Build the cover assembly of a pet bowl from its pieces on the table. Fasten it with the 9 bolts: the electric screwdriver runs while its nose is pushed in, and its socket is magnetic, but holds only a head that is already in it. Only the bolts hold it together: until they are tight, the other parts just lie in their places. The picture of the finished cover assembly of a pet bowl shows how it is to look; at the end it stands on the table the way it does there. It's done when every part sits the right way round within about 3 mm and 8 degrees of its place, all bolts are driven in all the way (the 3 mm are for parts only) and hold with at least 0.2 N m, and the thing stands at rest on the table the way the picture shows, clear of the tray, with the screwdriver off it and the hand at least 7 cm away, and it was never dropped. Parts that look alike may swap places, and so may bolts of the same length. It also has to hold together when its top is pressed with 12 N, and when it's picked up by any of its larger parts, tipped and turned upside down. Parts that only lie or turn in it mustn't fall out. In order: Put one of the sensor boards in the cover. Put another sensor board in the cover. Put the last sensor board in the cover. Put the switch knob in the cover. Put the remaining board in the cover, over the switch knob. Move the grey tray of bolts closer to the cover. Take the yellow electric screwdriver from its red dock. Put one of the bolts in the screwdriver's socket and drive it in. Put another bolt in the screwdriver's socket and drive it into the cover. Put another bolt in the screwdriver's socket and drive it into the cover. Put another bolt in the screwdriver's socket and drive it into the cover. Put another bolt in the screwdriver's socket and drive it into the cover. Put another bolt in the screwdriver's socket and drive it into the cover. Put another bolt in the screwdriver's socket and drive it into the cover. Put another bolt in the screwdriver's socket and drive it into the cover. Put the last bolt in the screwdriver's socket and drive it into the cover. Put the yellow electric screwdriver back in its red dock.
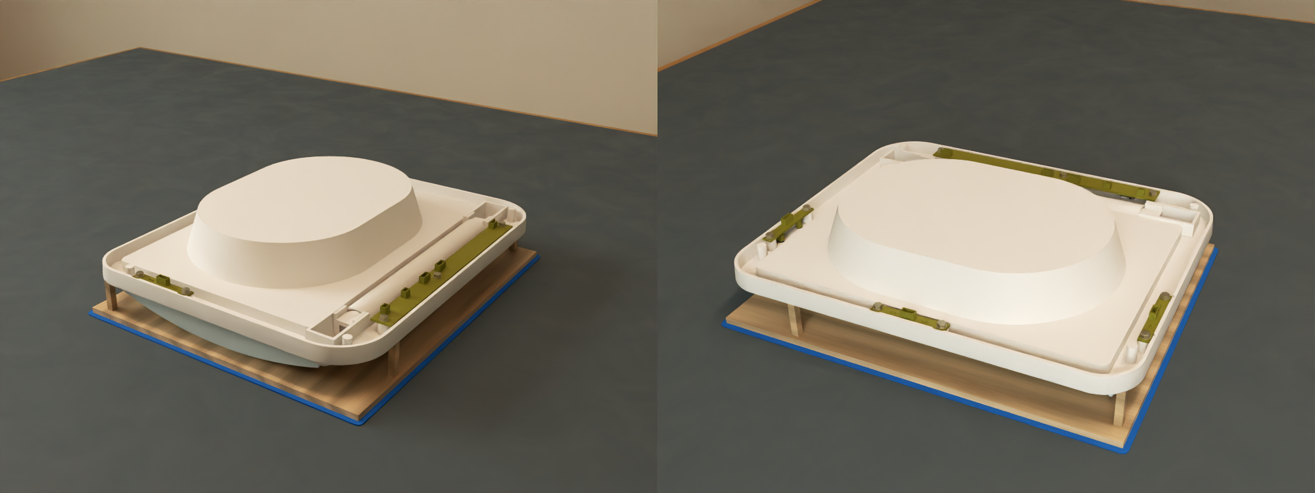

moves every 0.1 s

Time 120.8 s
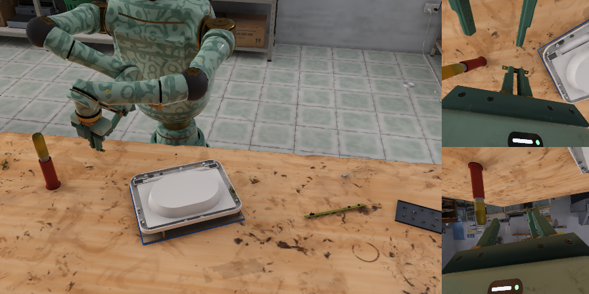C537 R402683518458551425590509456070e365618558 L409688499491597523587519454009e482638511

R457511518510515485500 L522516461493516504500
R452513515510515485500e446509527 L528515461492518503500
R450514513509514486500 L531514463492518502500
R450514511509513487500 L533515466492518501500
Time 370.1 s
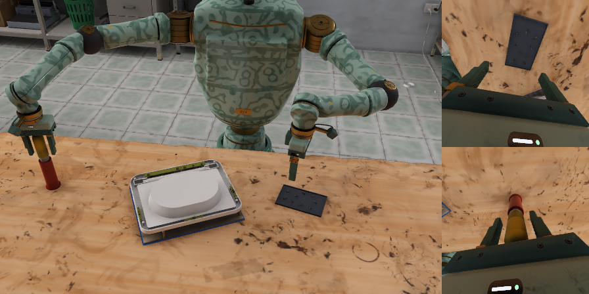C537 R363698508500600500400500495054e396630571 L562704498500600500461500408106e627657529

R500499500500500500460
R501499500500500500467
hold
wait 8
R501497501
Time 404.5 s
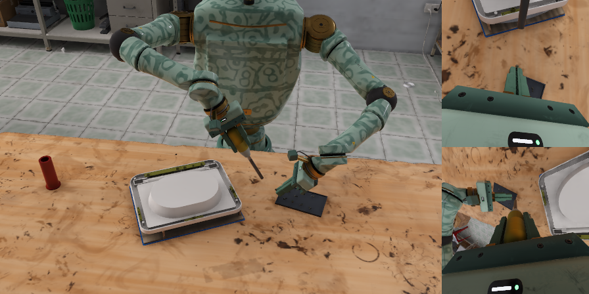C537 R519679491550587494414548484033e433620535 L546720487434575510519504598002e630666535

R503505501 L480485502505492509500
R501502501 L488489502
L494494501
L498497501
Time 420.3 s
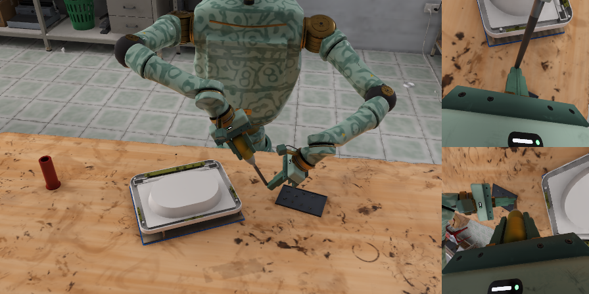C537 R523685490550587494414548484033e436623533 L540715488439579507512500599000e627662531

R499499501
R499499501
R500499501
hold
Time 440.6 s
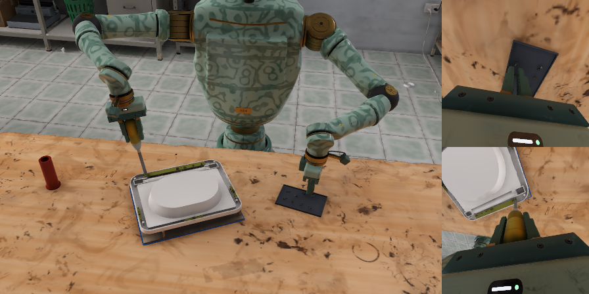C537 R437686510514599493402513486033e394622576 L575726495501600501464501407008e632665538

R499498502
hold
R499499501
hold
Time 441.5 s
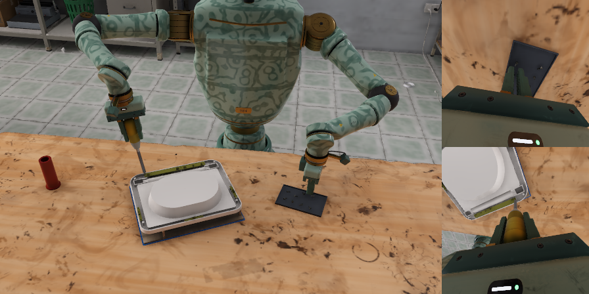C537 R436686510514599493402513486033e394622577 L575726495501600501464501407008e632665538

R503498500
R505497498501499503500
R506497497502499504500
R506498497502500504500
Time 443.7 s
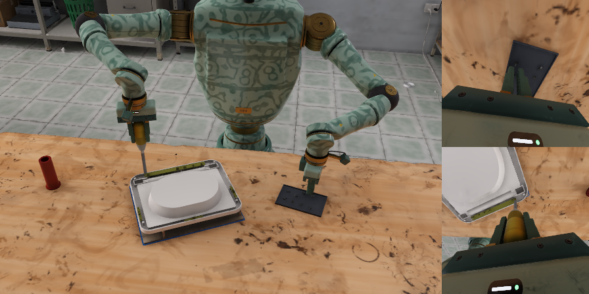C537 R441685508500600500401500486033e400617566 L575726495501600501464501407008e632665538

R500497501
R500497501
R498497502499500498500
R495497503497500495500
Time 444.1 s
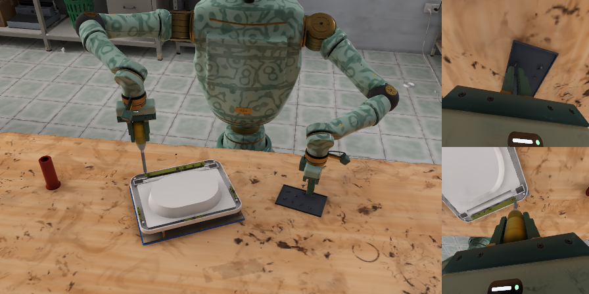C537 R441685508501600500401501486033e399617567 L575726495501600501464501407008e632665538

R493497504496500494500
R492499505497500493500
R493500505497500493500
R495499503498500495500
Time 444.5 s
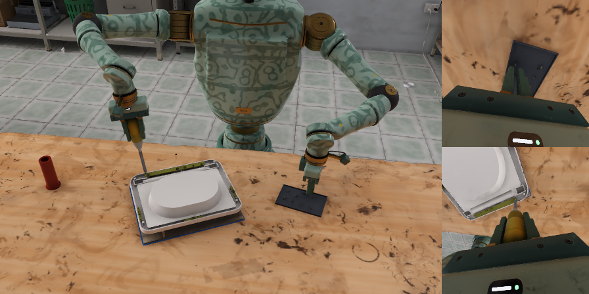C537 R438685509511599495402510486033e395621575 L575726495501600501464501407008e632665538

R497498502499500497500
hold
R500499501
hold
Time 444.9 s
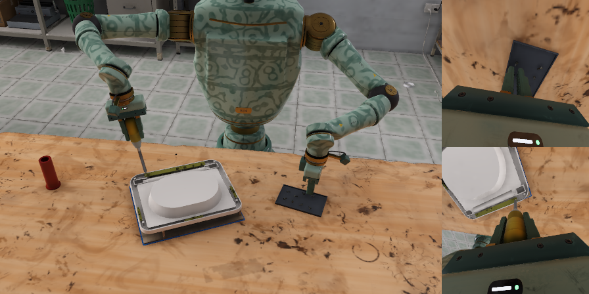C537 R437685510514599494402513485033e394622576 L575726495501600501464501407008e632665538

hold
hold
hold
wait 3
R501499501
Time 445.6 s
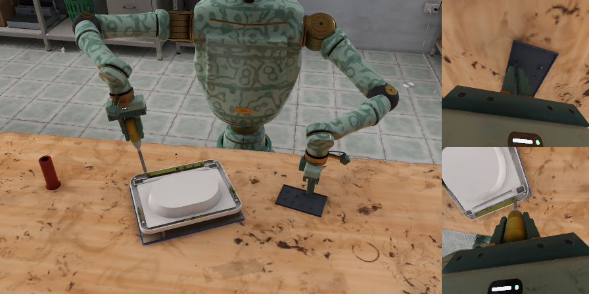C537 R437685510514599494402513485033e394622576 L575726495501600501464501407008e632665538

R501500501499500500500
R501501500
hold
R500500500
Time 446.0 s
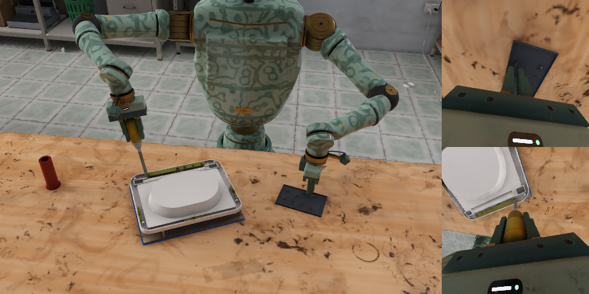C537 R437686510514599493402513485033e394622576 L575726495501600501464501407008e632665538

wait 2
R500499501
R500500501
R500501501
R500499501
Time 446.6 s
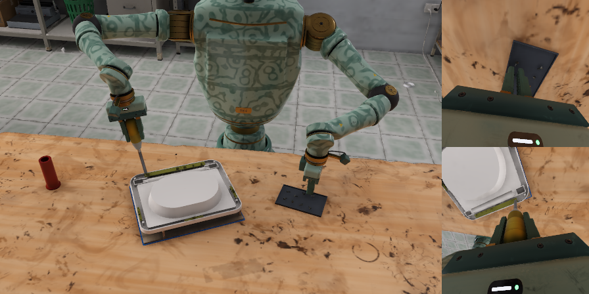C537 R437686510514599492402513485033e394622576 L575726495501600501464501407008e632665538

hold
hold
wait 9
R499499501
hold
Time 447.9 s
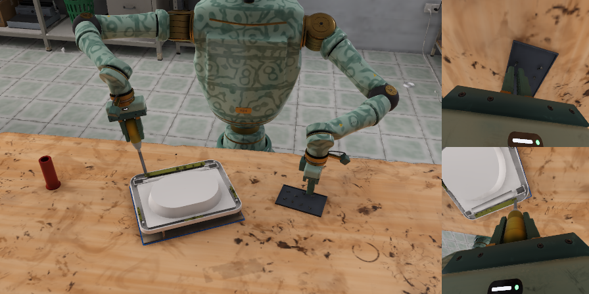C537 R437686510514599493402513485033e394622577 L575726495501600501464501407008e632665538

R499498501
R498498501
hold
R499499501
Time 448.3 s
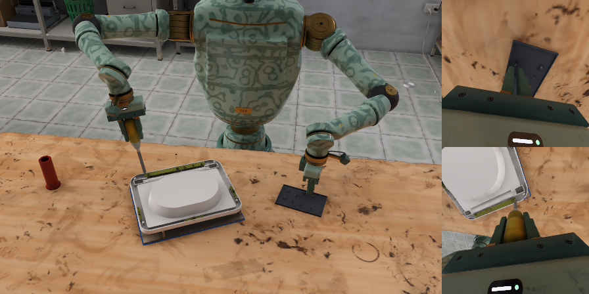C537 R436686510514599493402513485033e394622577 L575726495501600501464501407008e632665538

hold
hold
R501498501501500501500
R502498500501500502500
R505498499501500503500
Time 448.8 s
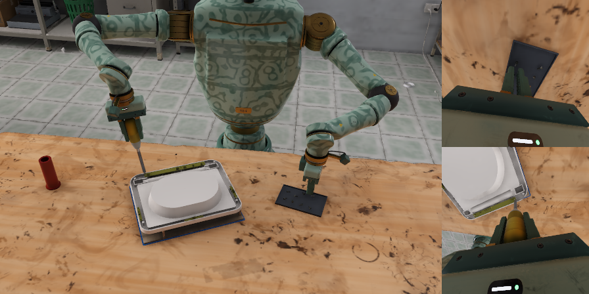C537 R436686510513599494402512486033e394622576 L575726495501600501464501407008e632665538

R506498498502500504500
R506498497502500504500
R506498497502500504500
R506498498502500505500
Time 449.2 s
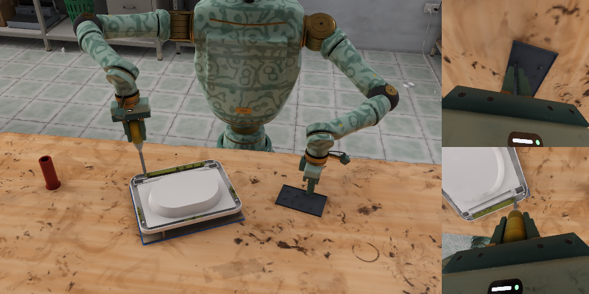C537 R439686509508600496401507486033e397620571 L575726495501600501464501407008e632665538

R506498498502500505500
R505499498502500504500
R504499499501500503500
R502499500
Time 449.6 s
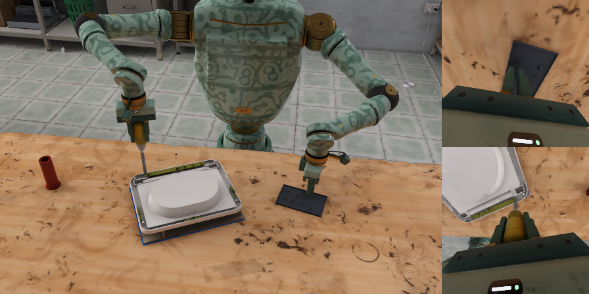C537 R441685508501600500401501486033e400618566 L575726495501600501464501407008e632665538

R501499500500500500500
R501500500
hold
hold
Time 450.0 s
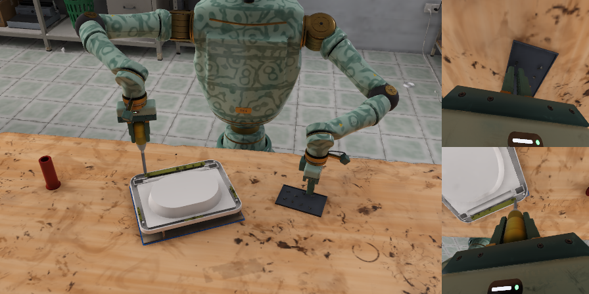C537 R441685508500600500401500486033e400618566 L575726495501600501464501407008e632665538

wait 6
R500500500
R500499499
R499498499
R498497500499500499500
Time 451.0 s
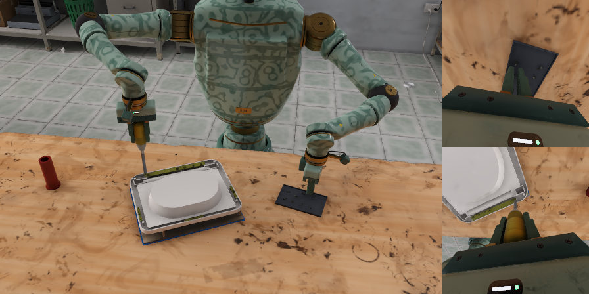C537 R441685507500600500401500486033e400618566 L575726495501600501464501407008e632665538

R497497501498500497500
R494497503497500495500
R492497504497500493500
R492498504497500493500
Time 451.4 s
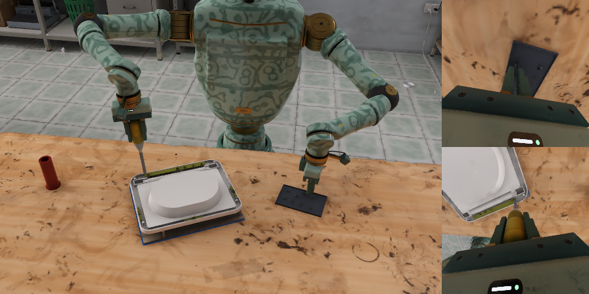C537 R439685508508600496401507486033e397620571 L575726495501600501464501407008e632665538

R494499503497500494500
R496499503498500496500
R498499502499500498500
hold
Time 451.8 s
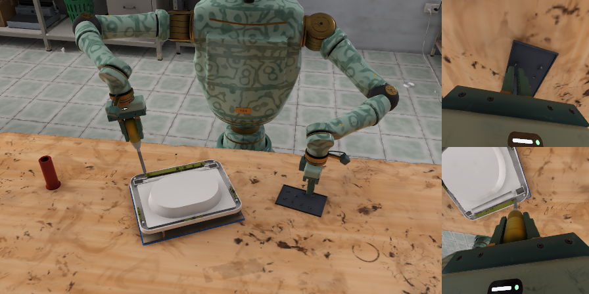C537 R437685509514599493402513485033e394622576 L575726495501600501464501407008e632665538

R500499501
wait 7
R501499501
R501500501
hold
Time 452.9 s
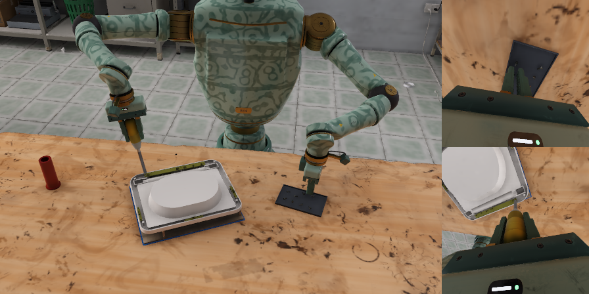C537 R437685509514599493402513485033e394622576 L575726495501600501464501407008e632665538

R500500500
hold
R500500501
hold
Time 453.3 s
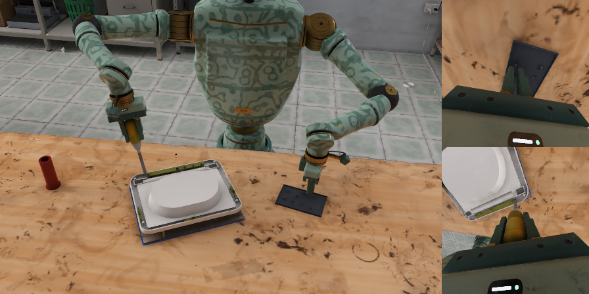C537 R437686509514599493402513485033e394622576 L575726495501600501464501407008e632665538

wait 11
R499499501
hold
R499499501
R499499501
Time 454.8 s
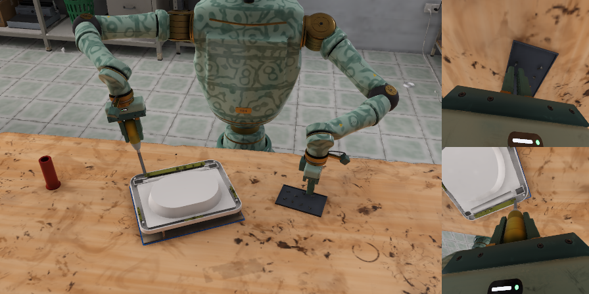C537 R436686510514599493402513485033e394623576 L575726495501600501464501407008e632665538

R499498501
R498498501
hold
R499499501
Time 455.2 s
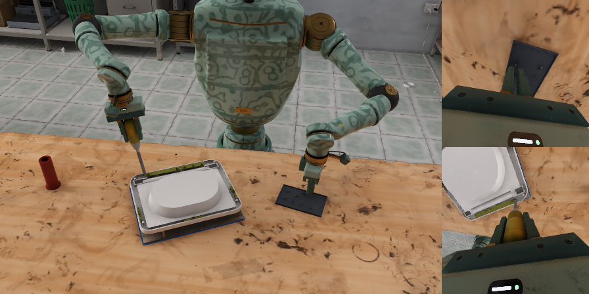C537 R436686510515599493402513485033e394623577 L575726495501600501464501407008e632665538

hold
R500499501500500501500
R502499500501500502500
R505499499502500504500
